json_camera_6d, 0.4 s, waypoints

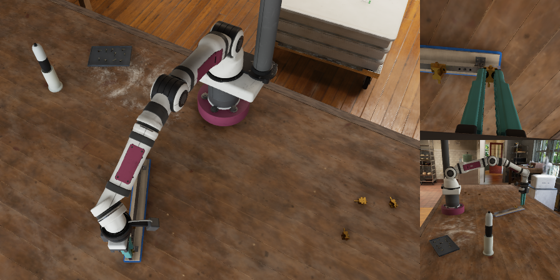R -207 281 1066, 1 56 83, -1 83 -56, 11. Camera 1848, -1 -55 -84
{"arm": {"position": [-0.207, 0.281, 1.066], "rotation": [1.000, 0.002, -0.012, -0.009, 0.829, -0.559], "gripper": 0.011}}

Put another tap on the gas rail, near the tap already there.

{"arm": {"position": [-0.207, 0.281, 1.066], "rotation": [1.000, 0.002, -0.013, -0.009, 0.827, -0.562], "gripper": 0.026}}
